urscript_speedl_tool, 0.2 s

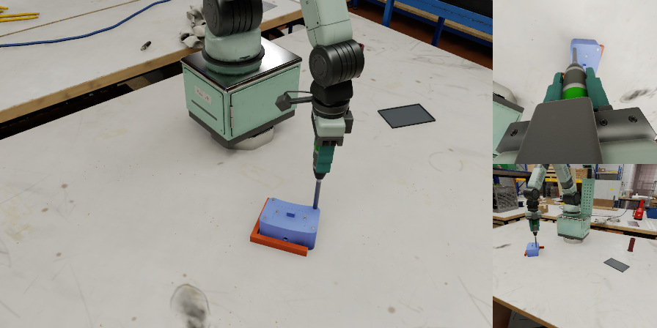R 156 609 728, -1 100 0, 1 0 -100, 34. Camera 816, 0 65 76, 100 0 0

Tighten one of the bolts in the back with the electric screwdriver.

speedl(in_tool([-0.001, 0.001, 0.009, 0.00, 0.00, 0.00]), a=5)
rq_move(255)
